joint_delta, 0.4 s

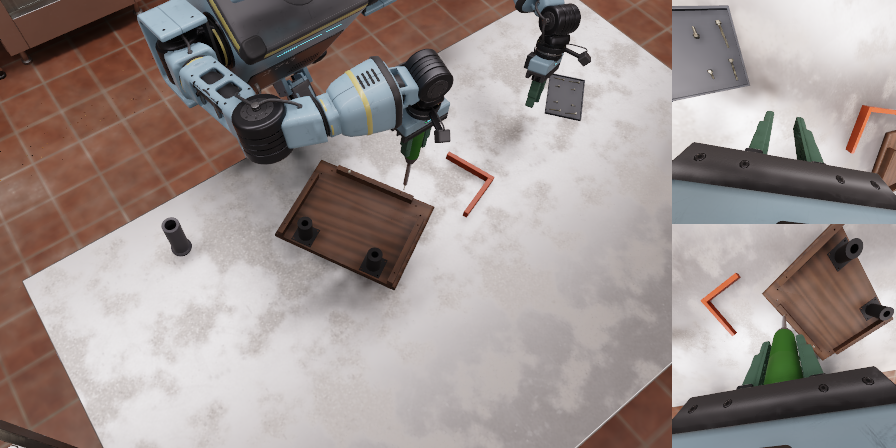R joints 136 5 -87 80 -77 96 -103, 498 41 987, 0 0 -100, -1 -100 0, 33. L joints 124 85 -101 100 -79 64 28, 485 479 828, 25 -26 -93, 25 -92 32, 29. Torso joints 336. Base. Camera 986 -524 1961, -39 29 -88, 59 81 1

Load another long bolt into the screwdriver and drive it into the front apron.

R493499495500498496500467 L528418444346428629646497 T507 B500500500
